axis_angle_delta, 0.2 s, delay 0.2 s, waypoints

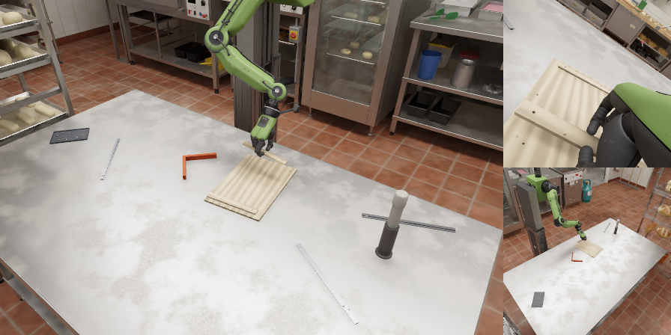R 232 -505 76, 5 -2 -100, -8 -100 2, 8, tips 17 31 106, 18 62 109, 7 45 63, -10 43 55. Base. Camera 804 -1480 845, -44 68 -59, 84 54 0

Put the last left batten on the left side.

position: -0.6 -0.5 0.0; rotation: 0.06 -0.04 1.00 7.9; gripper: 0.0; thumb: 0.0 0.3 -0.3; index: 0.1 -0.6 -0.3; middle: 0.0 0.0 0.0; ring: 0.0 -0.1 0.0
base: 0.0 0.0 0.0
